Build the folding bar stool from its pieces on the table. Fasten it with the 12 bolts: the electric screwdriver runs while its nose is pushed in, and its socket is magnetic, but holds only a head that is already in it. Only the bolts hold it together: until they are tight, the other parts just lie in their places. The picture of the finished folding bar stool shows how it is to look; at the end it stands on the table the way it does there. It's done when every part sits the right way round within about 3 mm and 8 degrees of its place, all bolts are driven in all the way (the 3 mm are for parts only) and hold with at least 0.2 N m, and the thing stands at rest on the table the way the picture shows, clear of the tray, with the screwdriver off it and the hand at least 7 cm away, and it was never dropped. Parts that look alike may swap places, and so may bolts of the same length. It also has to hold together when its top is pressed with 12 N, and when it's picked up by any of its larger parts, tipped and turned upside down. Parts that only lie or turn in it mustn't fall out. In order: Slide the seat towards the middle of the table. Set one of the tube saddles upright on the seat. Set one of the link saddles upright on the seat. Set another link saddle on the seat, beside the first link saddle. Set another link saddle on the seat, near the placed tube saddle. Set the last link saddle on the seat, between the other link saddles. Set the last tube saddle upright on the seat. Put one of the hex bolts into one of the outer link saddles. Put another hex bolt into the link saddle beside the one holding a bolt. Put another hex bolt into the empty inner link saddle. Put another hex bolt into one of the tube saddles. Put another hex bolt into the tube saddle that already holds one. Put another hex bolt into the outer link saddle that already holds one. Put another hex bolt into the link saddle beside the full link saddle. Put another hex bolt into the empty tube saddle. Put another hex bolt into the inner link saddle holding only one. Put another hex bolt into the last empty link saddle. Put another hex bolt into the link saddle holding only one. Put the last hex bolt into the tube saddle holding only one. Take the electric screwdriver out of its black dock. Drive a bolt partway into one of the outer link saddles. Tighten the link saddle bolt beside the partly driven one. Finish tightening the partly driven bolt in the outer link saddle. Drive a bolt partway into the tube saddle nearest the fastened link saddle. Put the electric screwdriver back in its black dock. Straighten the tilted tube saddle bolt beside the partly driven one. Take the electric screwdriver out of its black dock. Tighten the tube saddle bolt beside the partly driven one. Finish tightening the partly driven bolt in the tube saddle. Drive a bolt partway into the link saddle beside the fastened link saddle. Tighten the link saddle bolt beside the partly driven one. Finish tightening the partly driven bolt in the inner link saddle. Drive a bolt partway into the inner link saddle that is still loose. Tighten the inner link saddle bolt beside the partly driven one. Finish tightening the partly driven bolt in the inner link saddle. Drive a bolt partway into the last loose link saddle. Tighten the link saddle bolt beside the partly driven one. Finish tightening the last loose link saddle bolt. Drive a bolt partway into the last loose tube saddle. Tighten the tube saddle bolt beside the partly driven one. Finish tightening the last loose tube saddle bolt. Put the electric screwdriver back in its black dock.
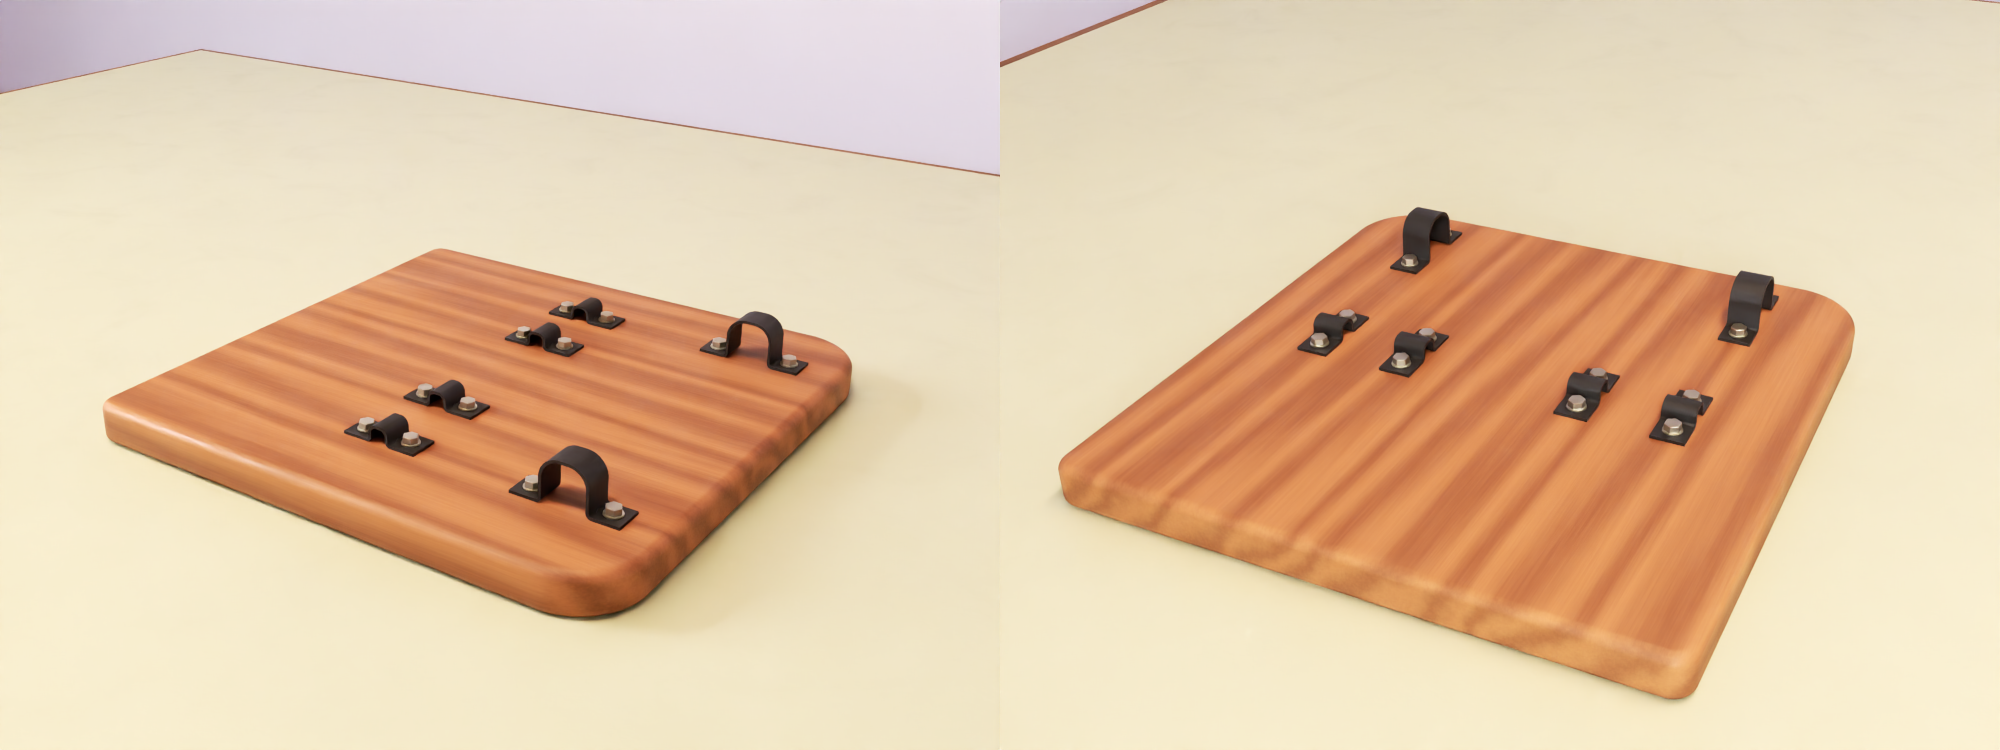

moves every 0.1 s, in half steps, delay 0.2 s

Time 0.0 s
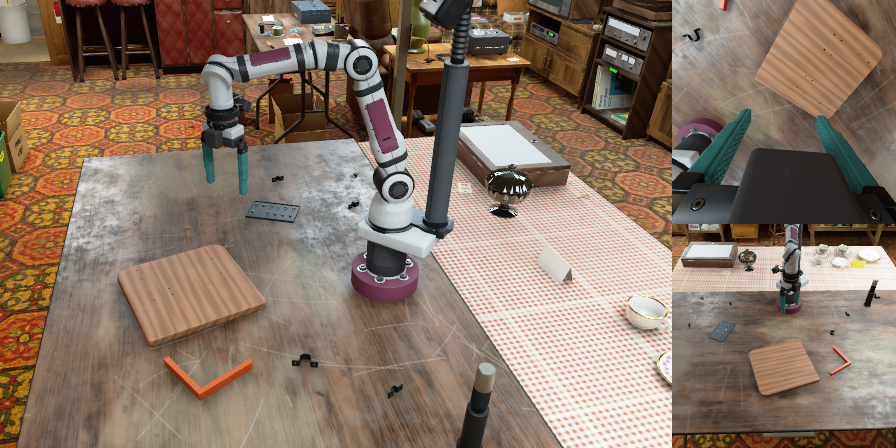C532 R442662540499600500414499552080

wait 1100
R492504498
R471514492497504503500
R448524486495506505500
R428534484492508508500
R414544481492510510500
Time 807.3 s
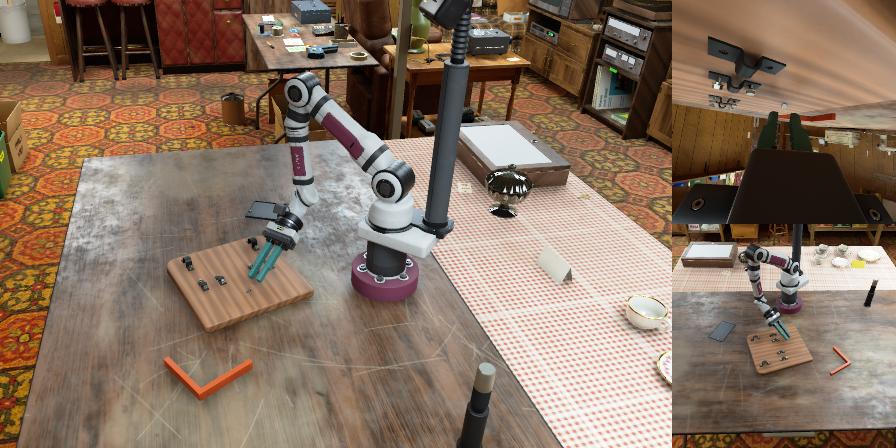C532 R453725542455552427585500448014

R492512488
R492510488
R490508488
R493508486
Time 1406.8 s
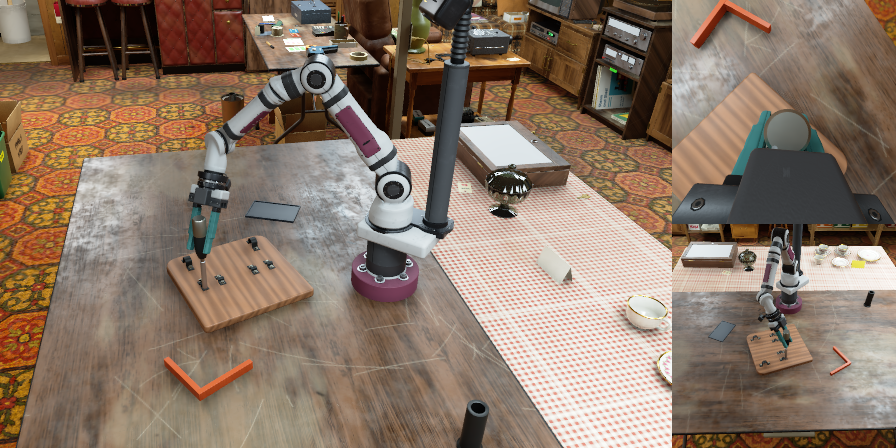C532 R423703536482586453406499535032

hold
hold
hold
hold
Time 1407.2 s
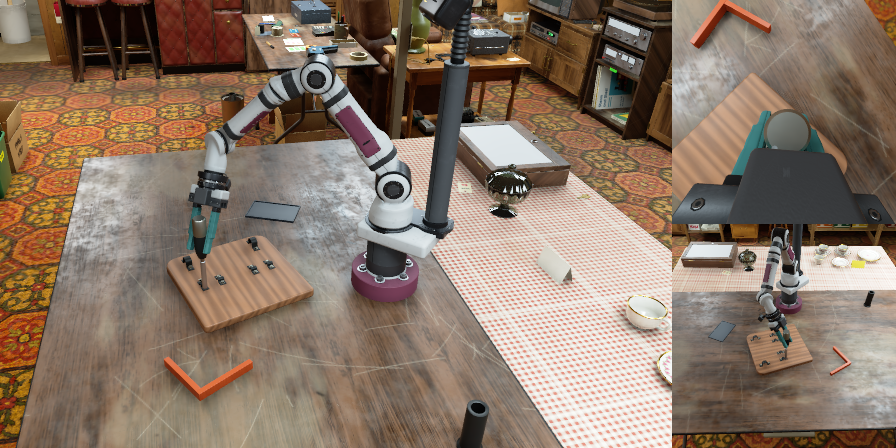C532 R423703536482586453406499535032

hold
hold
hold
hold
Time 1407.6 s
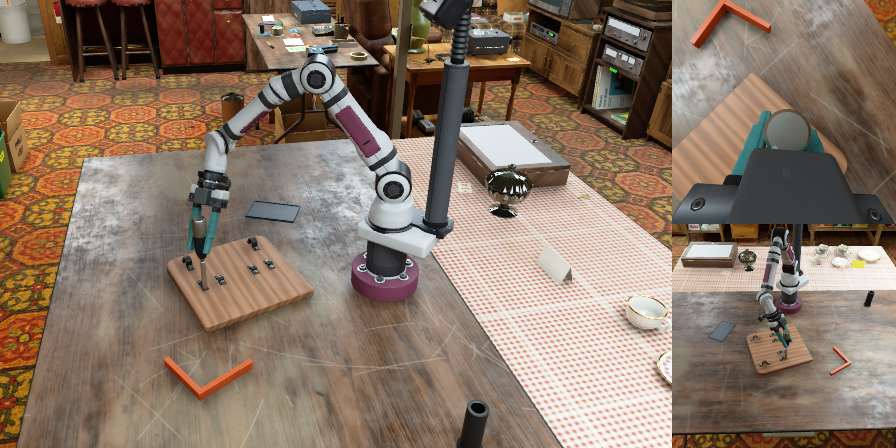C532 R423703536482586453406499535032

hold
R500498500
R500488502
R496474509
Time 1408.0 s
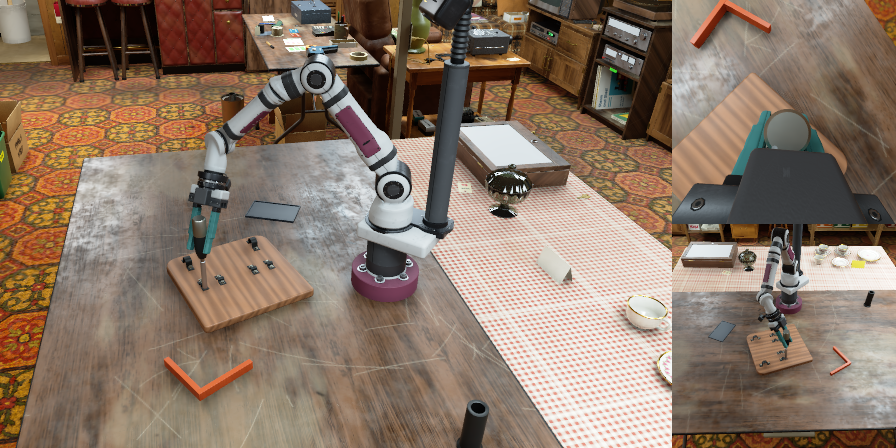C532 R423703536482586453406499535032

R490458518
R485466523
R484480525
R490492518
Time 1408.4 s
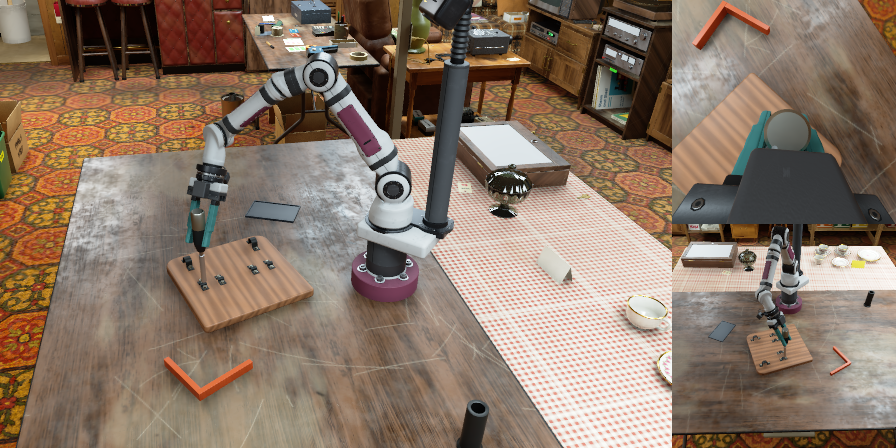C532 R422698538482586453406499535032

hold
hold
hold
hold
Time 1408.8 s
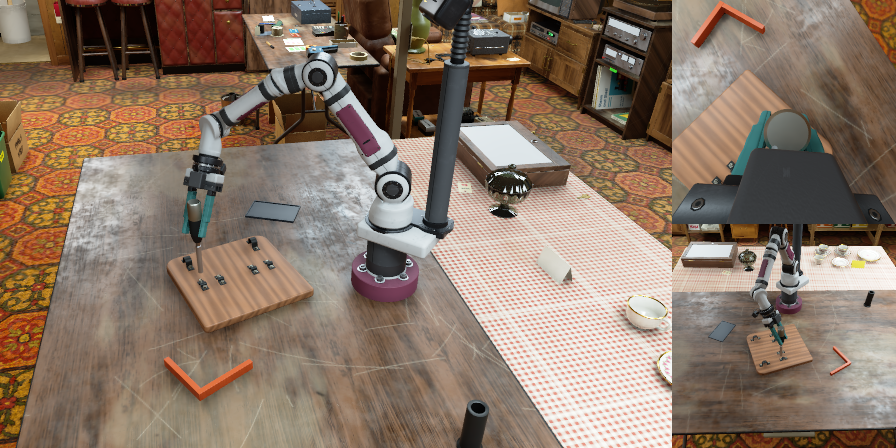C532 R420695542482586453406499535032

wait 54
R498500502498500498500
R487506512490500492500
R477510522483500486500
R476514525482500482500
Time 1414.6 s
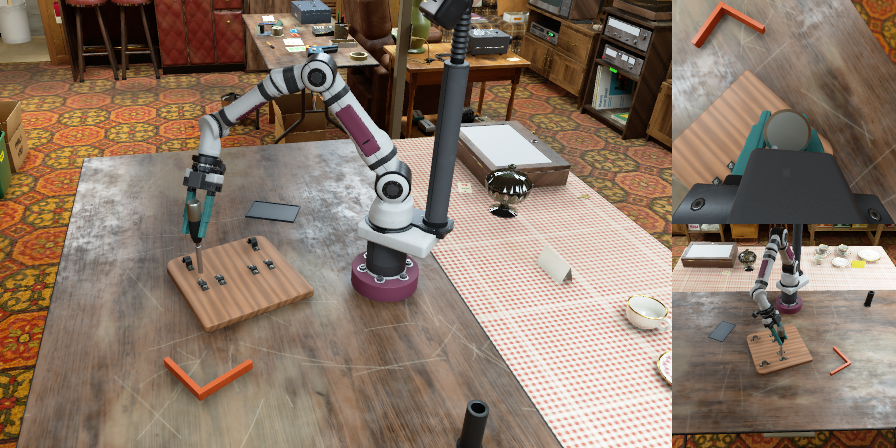C532 R420695542483586452406501535032

R478516524482502482500
R479516520479502483500
R482514517481500486500
R490510510490500492500
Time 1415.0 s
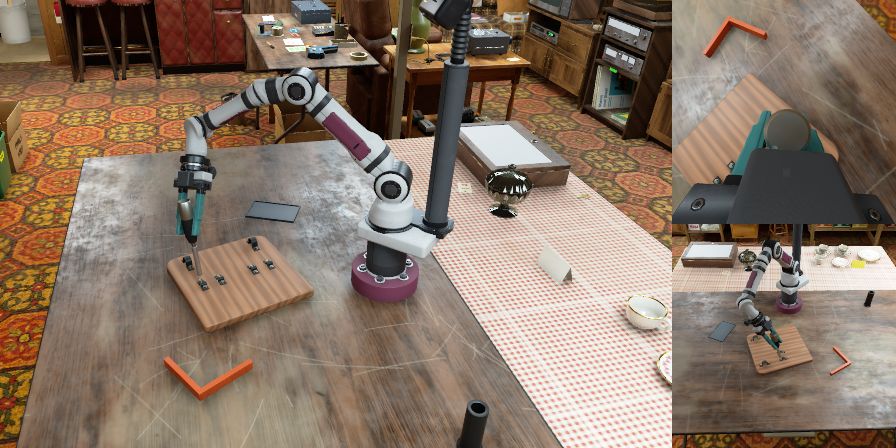C532 R415699547495580440408519534031

R497508503
hold
hold
hold
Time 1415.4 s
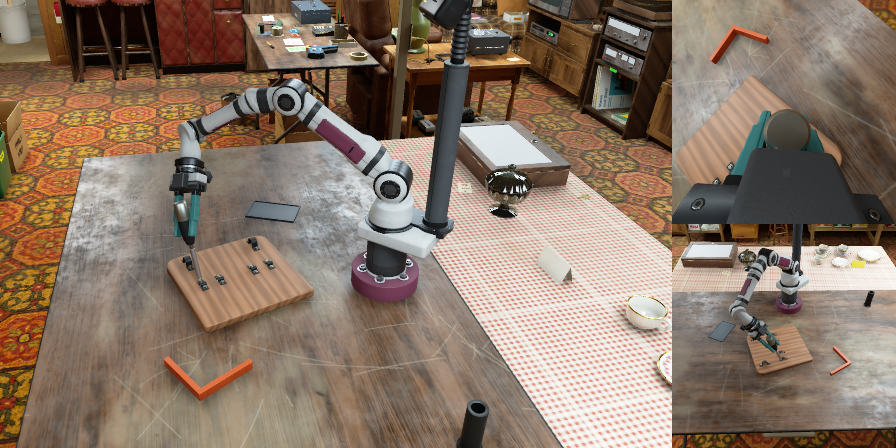C532 R413701549499576435409526532032

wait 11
R500504500
R500510498
hold
R502504498
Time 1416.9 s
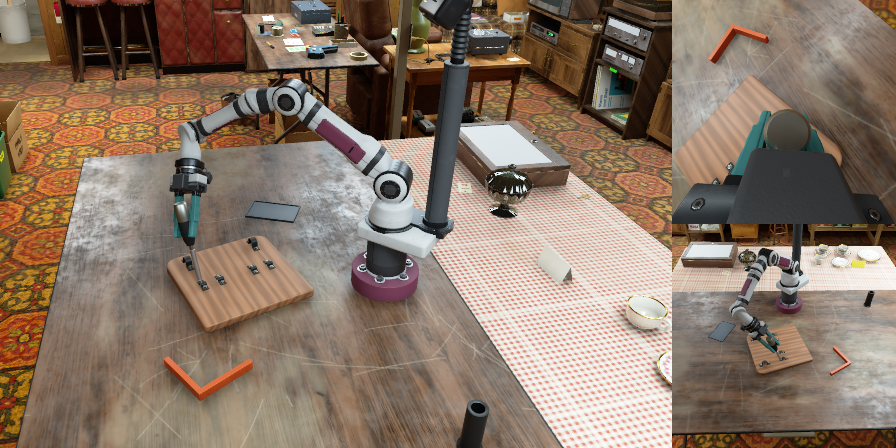C532 R413701548499576435409526532032

hold
hold
R498504500500500500500
hold
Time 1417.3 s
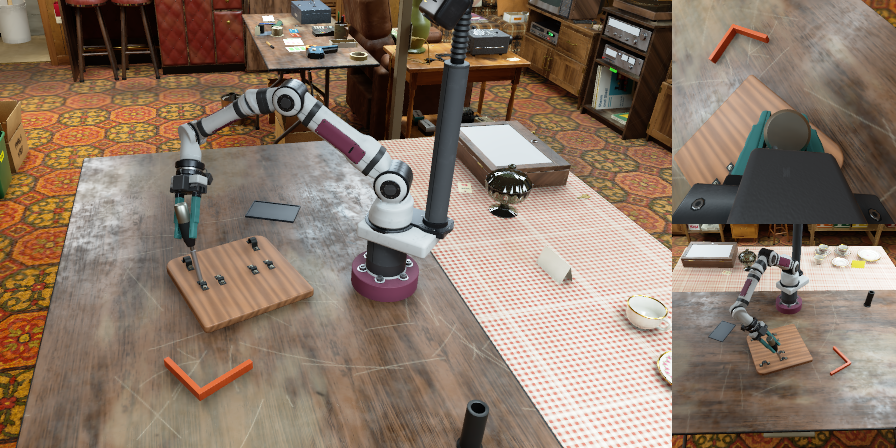C532 R414702548499576435409527532032

hold
hold
hold
hold
